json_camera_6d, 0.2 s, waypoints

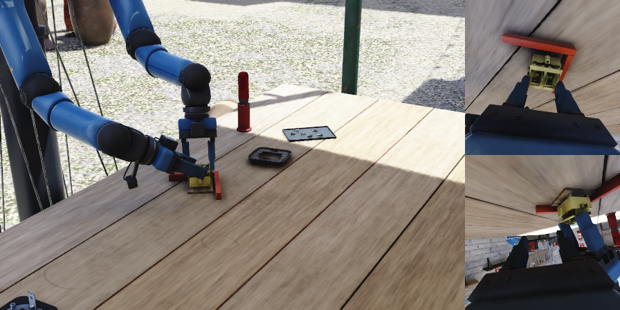R -90 31 1569, 78 30 55, -46 -34 82, 56. L -84 28 1659, 4 99 12, 100 -5 5, 52. Base. Camera 740, -2 -92 -39
{"right": {"position": [-0.090, 0.031, 1.569], "rotation": [-0.430, 0.894, 0.126, -0.457, -0.336, 0.824], "gripper": 0.056}, "left": {"position": [-0.084, 0.028, 1.659], "rotation": [-0.051, -0.117, 0.992, 0.998, -0.049, 0.045], "gripper": 0.052}, "base": [0.000, 0.000, 0.000]}

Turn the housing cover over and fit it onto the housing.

{"right": {"position": [-0.090, 0.031, 1.569], "rotation": [-0.427, 0.895, 0.129, -0.456, -0.336, 0.824], "gripper": 0.056}, "left": {"position": [-0.085, 0.027, 1.660], "rotation": [-0.048, -0.130, 0.990, 0.998, -0.052, 0.042], "gripper": 0.043}, "base": [0.000, 0.001, 0.001]}
